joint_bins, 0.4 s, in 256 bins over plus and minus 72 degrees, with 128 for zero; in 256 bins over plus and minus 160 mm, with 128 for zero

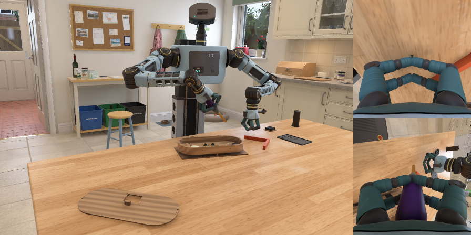R joints 53 55 -65 120 101 -64 -38, 371 -52 927, -13 67 -73, 5 74 67, 3, tips 18 -10 107, 19 9 107, -19 11 107, -19 -11 107. L joints 37 50 -64 117 53 -90 -121, 372 183 778, 0 3 -100, 100 -3 0, 0, tips 19 4 109, 19 -5 109, -19 -5 108, -19 5 108. Torso joints 683. Base. Camera 1621 -702 1228, -91 32 -25, 33 94 2

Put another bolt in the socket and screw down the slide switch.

129 125 127 127 126 128 131 0 128 128 128 128 128 128 128 128 128 128 128 128 124 130 134 128 131 132 144 0 128 128 128 128 128 128 128 128 128 128 128 128 128 128 128 128
